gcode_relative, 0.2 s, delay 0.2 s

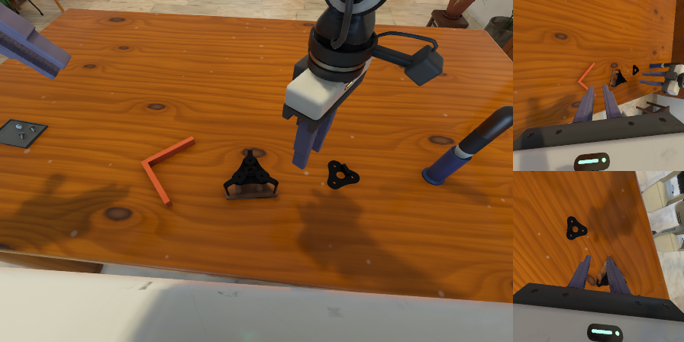R 397 -70 128, 1 0 -100, -81 59 0, 38. L 431 316 261, 11 -52 -85, 4 -85 53, 22. Base. Head 4 57. Camera 140 5 453, 54 3 -84, 6 -100 0

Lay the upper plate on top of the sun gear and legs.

T1 G91 G1 X16.6 Y-36.0 Z-19.2 A-0.2 B-0.1 C-10.2 S37.7
